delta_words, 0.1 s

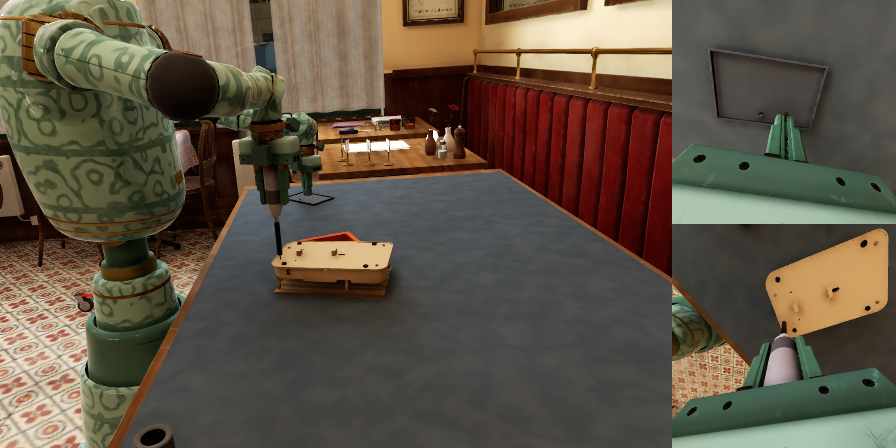R -140 272 1013, 0 100 2, 95 0 -31, 33. L -119 428 1648, 0 100 0, 67 0 -74, 2. Base. Camera 465, -2 31 95, 100 6 0

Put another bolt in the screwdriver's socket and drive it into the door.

R right 1 near 1 tipaway 0 close 10 L right 0 close 2 B500500500
